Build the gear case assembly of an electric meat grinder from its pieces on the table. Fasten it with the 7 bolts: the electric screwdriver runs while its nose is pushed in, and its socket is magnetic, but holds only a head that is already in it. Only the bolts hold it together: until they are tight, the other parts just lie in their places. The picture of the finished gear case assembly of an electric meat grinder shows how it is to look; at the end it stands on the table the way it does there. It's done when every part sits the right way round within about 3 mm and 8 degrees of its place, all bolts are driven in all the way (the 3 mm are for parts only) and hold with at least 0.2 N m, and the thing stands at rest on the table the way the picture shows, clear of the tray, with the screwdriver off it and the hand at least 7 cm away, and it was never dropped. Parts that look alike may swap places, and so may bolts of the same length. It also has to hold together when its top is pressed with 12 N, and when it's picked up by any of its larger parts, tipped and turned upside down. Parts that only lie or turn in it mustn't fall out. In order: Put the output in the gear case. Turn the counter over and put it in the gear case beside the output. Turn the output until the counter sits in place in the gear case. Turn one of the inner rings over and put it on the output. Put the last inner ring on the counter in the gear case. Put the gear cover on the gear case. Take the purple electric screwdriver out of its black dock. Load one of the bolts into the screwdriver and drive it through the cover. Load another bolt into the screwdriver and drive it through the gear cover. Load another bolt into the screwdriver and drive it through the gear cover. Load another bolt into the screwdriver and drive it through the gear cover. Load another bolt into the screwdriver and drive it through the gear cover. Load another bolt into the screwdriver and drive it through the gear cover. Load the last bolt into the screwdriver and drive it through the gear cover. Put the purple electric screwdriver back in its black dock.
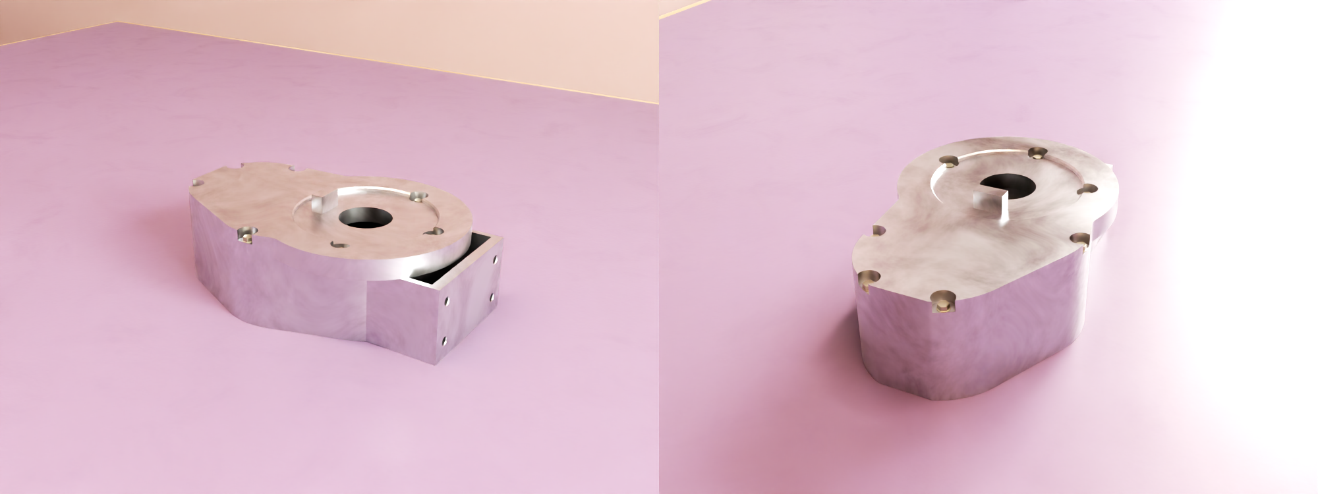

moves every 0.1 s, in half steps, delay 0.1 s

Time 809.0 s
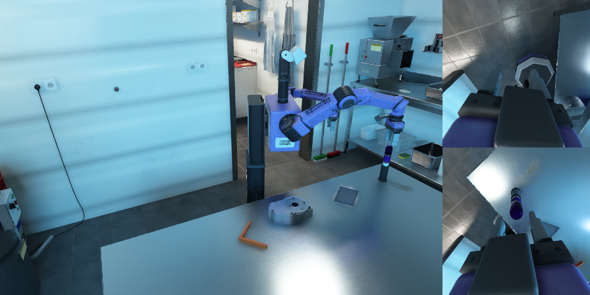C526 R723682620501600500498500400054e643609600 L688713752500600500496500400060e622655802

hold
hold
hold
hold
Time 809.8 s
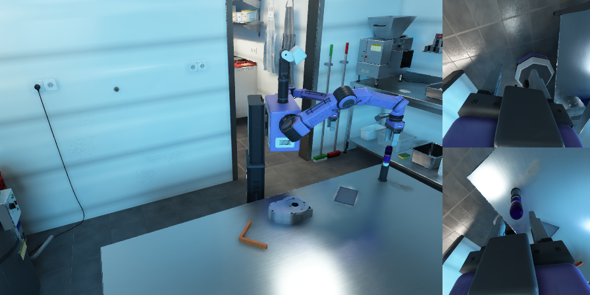C526 R723683620501600500498500400054e643609600 L688713752500600500496500400060e622655802

done
